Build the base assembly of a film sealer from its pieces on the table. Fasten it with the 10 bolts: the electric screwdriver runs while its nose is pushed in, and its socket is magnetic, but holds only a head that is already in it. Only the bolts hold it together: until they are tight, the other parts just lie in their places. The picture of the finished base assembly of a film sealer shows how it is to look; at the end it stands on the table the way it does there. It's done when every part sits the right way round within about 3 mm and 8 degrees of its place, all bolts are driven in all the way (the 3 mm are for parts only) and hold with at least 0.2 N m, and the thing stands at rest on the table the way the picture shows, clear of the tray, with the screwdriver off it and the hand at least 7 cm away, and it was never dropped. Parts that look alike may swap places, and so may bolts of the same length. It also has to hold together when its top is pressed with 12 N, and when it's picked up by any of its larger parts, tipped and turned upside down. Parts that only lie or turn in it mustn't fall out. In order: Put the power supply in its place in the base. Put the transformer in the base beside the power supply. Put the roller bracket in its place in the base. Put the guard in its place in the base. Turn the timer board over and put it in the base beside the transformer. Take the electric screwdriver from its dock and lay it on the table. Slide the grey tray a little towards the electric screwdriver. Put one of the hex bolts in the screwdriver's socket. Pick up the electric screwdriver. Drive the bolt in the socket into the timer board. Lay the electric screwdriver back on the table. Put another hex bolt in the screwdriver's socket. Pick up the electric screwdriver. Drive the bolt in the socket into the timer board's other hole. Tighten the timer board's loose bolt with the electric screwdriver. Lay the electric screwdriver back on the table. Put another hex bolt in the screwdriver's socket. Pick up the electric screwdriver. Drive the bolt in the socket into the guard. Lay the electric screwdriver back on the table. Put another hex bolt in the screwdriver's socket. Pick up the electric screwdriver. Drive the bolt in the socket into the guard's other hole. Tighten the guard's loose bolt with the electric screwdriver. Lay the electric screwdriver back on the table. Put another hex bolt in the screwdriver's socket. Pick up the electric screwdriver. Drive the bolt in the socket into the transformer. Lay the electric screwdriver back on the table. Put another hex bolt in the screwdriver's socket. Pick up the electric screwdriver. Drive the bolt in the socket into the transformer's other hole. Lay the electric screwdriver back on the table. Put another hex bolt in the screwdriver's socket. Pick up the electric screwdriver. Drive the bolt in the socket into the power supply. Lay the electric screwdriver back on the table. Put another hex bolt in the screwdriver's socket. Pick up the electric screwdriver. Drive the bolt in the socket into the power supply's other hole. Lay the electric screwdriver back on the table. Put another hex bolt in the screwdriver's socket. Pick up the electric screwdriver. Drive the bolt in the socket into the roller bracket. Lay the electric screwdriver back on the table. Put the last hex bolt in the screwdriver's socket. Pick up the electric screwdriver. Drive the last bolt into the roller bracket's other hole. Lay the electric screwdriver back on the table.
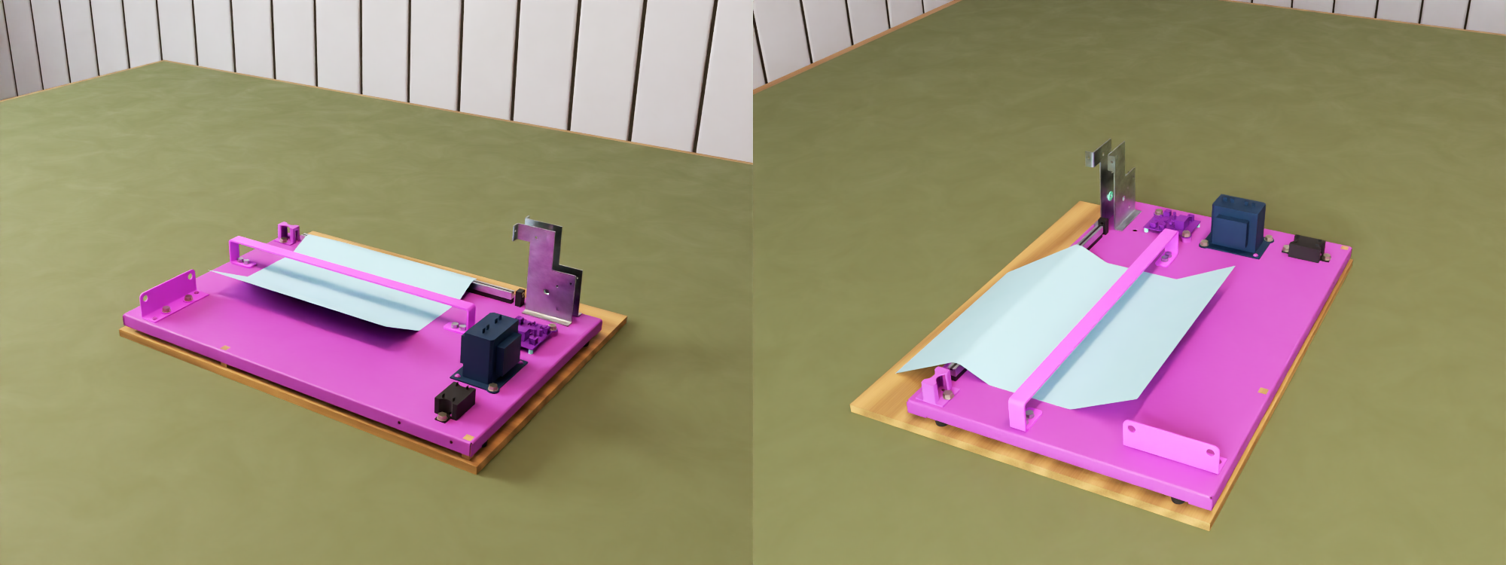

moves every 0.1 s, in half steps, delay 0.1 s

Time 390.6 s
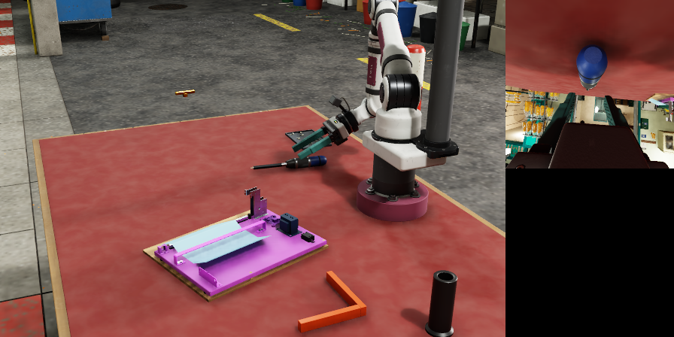C523 R527661666414547480523501403046

hold
hold
hold
hold
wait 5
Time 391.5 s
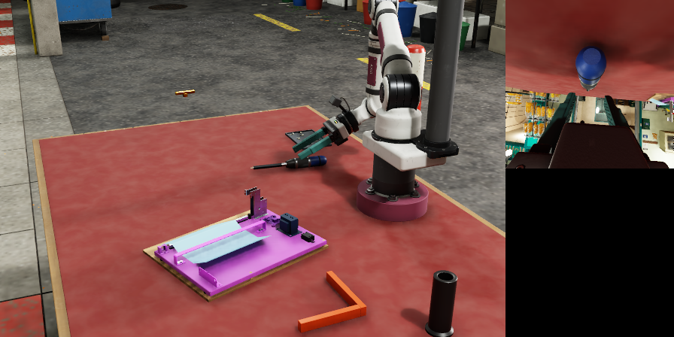C523 R527661666414547480524501403046

hold
hold
hold
hold
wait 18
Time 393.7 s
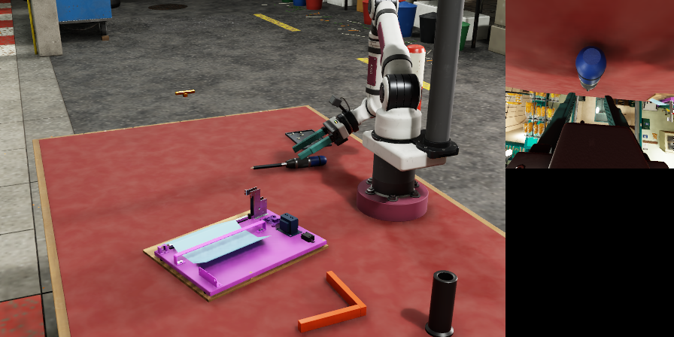C523 R527661666414547480524501403046

hold
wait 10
R500502500
R500504502
R499508504
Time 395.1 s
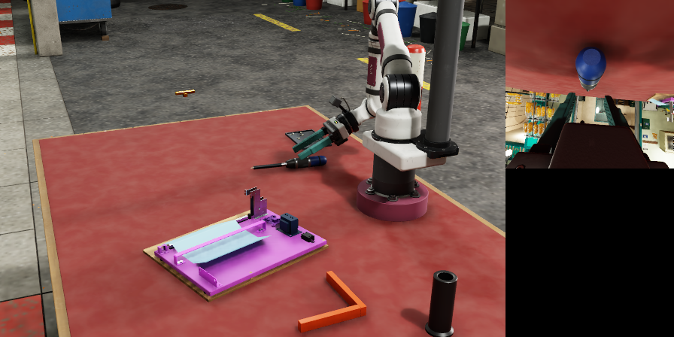C523 R527662666414547480524501403046

R499514504498498500500
R499520504
R499526504
R499528504
